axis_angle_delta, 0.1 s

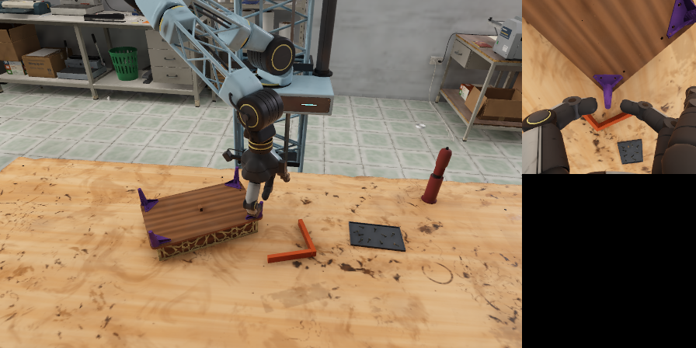R 618 12 104, -1 2 -100, -95 30 2, 35, tips 0 -30 157, 30 124 157, 0 28 160, -30 124 157. Camera 1359 60 702, -83 -6 -56, -8 100 2

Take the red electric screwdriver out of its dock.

position: 0.0 0.0 0.9; rotation: -0.38 0.89 0.26 0.1; gripper: 3.6; thumb: 0.0 -0.1 0.0; index: 0.0 0.1 -0.1; middle: 0.0 0.0 0.0; ring: 0.0 0.0 0.0
